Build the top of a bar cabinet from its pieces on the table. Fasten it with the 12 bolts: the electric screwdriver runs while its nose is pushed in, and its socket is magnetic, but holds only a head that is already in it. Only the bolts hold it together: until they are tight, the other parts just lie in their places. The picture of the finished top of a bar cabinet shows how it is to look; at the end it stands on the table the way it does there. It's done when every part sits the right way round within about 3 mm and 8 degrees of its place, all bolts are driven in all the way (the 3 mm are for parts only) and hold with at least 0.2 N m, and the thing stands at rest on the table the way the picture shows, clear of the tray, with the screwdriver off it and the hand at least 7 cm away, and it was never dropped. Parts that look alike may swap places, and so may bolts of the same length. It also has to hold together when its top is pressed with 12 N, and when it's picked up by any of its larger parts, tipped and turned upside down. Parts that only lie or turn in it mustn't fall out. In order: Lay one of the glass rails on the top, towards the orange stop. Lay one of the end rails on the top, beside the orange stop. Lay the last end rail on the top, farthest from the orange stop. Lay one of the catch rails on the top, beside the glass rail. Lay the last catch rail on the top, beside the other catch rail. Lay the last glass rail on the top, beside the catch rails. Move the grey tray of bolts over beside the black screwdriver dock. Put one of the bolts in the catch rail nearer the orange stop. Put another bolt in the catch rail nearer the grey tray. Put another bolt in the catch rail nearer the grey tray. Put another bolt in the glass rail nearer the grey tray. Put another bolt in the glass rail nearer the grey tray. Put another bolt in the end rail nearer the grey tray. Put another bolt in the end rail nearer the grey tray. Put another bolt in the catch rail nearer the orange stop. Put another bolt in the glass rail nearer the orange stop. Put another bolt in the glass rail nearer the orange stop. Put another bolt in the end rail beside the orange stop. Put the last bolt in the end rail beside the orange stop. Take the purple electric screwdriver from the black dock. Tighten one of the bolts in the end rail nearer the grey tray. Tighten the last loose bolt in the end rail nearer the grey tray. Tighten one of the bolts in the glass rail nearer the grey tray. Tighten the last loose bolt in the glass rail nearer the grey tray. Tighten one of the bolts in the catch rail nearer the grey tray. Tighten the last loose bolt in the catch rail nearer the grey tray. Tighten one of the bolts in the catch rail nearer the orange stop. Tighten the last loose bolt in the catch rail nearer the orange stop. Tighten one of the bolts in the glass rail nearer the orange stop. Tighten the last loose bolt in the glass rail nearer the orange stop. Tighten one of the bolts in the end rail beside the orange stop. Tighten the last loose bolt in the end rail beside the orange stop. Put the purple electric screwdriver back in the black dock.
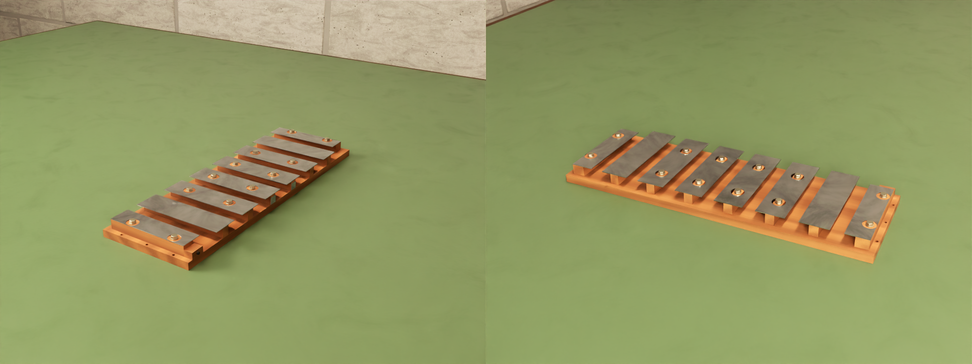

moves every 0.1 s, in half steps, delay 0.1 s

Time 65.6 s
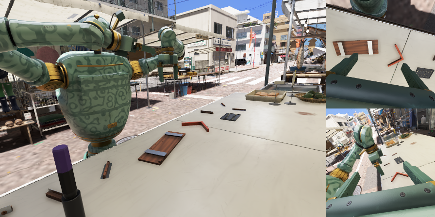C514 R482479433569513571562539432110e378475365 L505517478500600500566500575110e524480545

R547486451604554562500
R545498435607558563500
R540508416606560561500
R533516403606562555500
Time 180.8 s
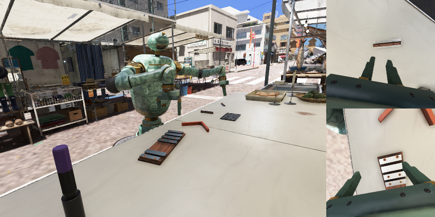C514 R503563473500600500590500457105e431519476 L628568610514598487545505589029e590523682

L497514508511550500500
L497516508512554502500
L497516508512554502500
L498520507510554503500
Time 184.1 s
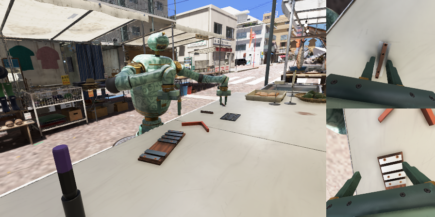C514 R503563473500600500590500457105e431519476 L625589613501600501600499493029e589534676

hold
hold
hold
hold
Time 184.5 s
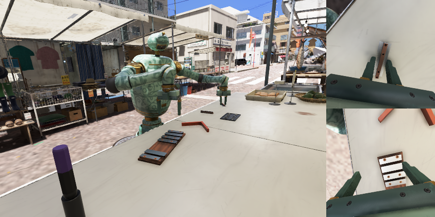C514 R503563473500600500590500457105e431519476 L625589613501600501600499493012e589534676

hold
hold
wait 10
R502496506504502499500 L500494500
R507494512507506495500 L500488500
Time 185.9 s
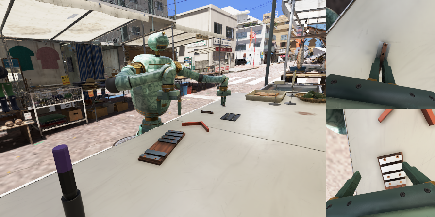C514 R503563473500600501590500456105e431518476 L625589613501600501600499493008e589534676

R516490524513514490500 L500476500499502503500
R523486536520520486504 L497464499
R530482544528526483500 L489458489495504504500
R534478553534532482500 L478456476488510509500e502494499
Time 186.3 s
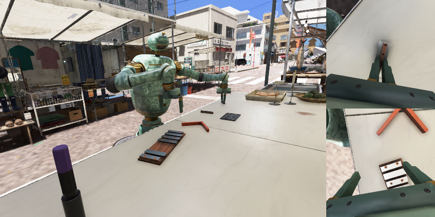C514 R508560480511598515582499443109e431518476 L624582612499600499600501491008e590531676

R537476556538534481500 L462458463480518514500
R538478558539532480500 L446468450473524519500
R536482559543532483500 L435474439468528521500
R536486559544530485500e486504503 L430478431461530522500
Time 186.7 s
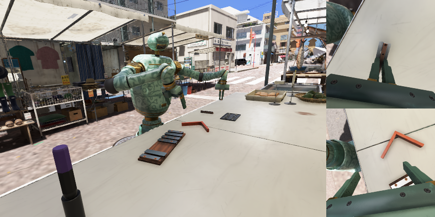C514 R517555493531587538566509425109e429520477 L613574602484597481596510473008e590532676

R538488558544528487500 L426480428459530521500
R540486557547528488500e493506503 L426480428458530519500
R539490556548526490500 L426478428455528518500
R540494557550524491500 L422476428453526516500e479554480
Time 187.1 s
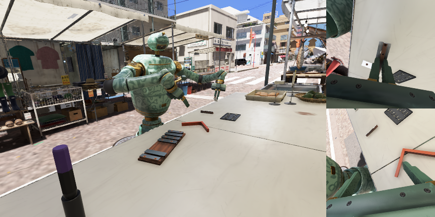C514 R526553505547568556551532420109e427522478 L597570586464583458585511448008e588539673

R538496558551520493500 L425476429451524513500
R536500559552520495500 L426476426451524511500
R536502559554518496500 L425476429450522509500
R538504558554514496500 L424474431450518509500
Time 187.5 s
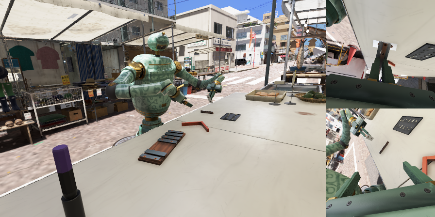C514 R533553517558544569542557429109e428528479 L583565572450563441574498433008e583549669

R537506556552512497500 L424474433450516509500e445576453
R535508555552510497500 L428476432447514508500
R530508548547506499500 L430478431446510506500
R526508539536504499500 L427478430448508503500
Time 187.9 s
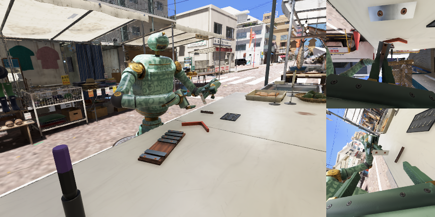C514 R542555530564510576538582457109e434545485 L564560554438530428566471431008e568569655

R517504528525502499500 L432482436452506504500
R510500515514502499500 L441486448458504503500
R505500507506502500500 L455488462468502502500
L470490473479500502500
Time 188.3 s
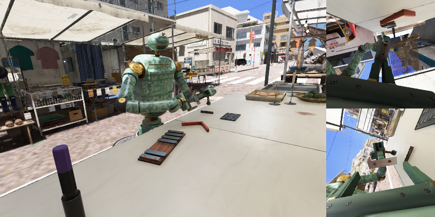C514 R545555534565500576538587467109e437550489 L551556542435505425565452441008e553578643

L484496487487500501500
L494498496
L500498500500500500500
hold
